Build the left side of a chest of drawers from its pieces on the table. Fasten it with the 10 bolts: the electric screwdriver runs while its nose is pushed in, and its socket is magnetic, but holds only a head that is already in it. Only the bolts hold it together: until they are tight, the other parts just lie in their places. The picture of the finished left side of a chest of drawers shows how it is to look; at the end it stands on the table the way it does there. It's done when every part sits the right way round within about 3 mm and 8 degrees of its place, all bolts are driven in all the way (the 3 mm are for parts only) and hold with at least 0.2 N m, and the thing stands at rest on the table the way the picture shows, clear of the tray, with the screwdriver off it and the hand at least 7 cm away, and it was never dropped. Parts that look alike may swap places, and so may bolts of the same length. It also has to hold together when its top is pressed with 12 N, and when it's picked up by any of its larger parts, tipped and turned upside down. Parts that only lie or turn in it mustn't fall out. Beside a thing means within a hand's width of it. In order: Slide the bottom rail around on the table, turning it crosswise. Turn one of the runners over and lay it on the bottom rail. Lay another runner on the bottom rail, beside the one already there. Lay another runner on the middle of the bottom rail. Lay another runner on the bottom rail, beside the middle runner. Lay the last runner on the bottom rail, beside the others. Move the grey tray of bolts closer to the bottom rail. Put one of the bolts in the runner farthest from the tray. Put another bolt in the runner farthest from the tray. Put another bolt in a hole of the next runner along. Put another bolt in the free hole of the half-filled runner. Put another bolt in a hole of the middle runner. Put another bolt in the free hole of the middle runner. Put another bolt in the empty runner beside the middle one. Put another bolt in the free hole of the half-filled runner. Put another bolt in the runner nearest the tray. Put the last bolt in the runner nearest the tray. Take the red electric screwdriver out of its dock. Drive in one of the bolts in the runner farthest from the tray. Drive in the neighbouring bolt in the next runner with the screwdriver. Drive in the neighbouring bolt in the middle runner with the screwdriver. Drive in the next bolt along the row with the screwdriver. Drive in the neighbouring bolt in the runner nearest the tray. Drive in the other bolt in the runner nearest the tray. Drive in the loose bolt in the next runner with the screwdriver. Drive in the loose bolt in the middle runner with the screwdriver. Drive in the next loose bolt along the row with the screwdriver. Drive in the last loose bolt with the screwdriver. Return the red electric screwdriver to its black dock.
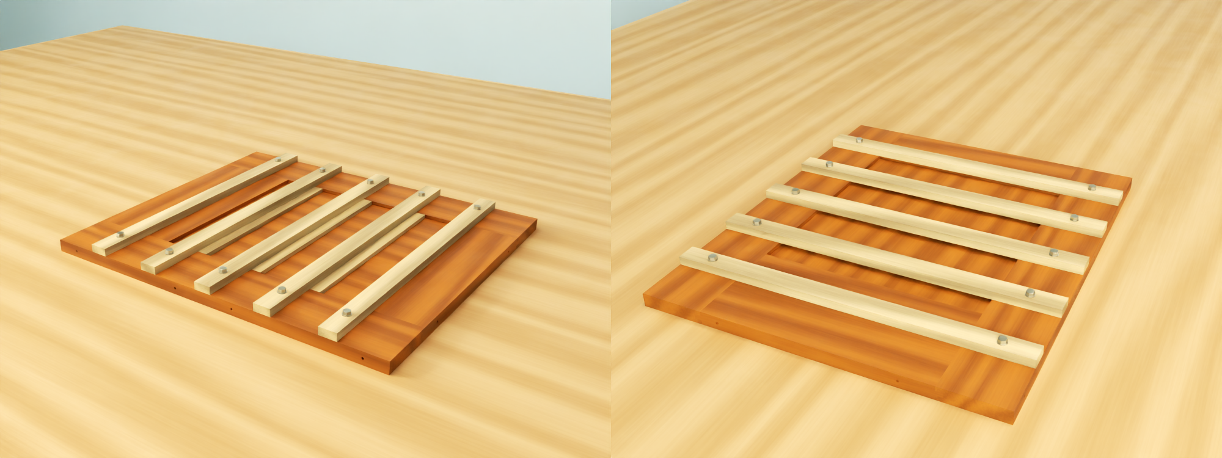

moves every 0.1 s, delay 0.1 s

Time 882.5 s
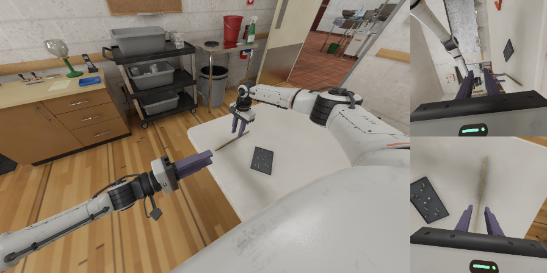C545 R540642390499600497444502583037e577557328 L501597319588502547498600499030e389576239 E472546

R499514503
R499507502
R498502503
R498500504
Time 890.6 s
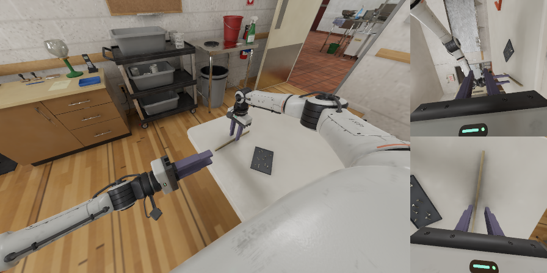C545 R539646391499600499444501583037e577558327 L501597319588502547498600499030e389576239 E472546

R510476488e523484495
R514474482
R518474476
R519474474
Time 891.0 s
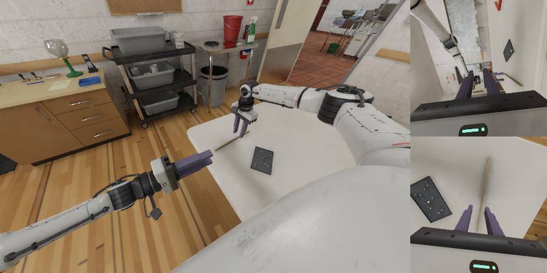C545 R543636386499600499444500583037e586553325 L501597319588502547499600499030e389576239 E472546

R518476476
R515480480
R511486485
R507491490
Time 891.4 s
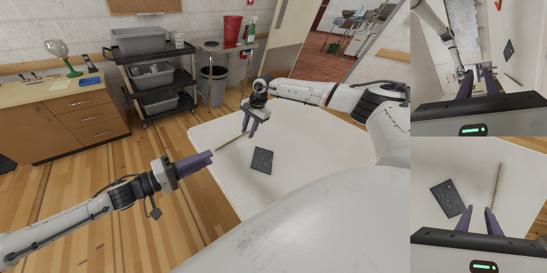C545 R552625375499600499444500583037e601547316 L501596319588502547499600499030e389576239 E472546

hold
R501499499
R500500500
hold
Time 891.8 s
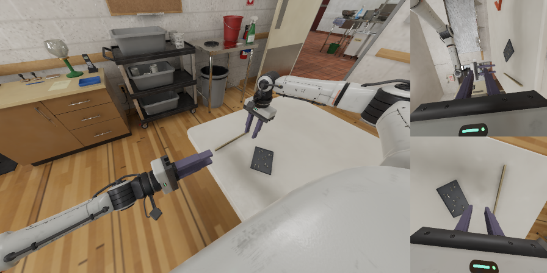C545 R553624374499600499444501583037e602547316 L501596319588502547498600499030e389576239 E472546

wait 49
R500501501
R496505506
R491511511
R485518519
